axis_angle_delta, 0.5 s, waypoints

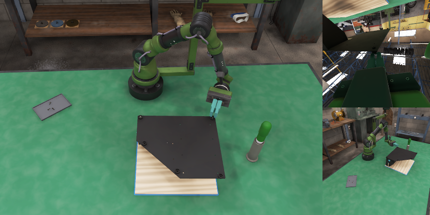R 307 255 151, 91 -41 3, 41 91 0, 6. Camera 1041 -29 1005, -67 7 -74, 8 100 3

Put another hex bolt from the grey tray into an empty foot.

position: -0.1 -0.2 -0.1; gripper: 0.0
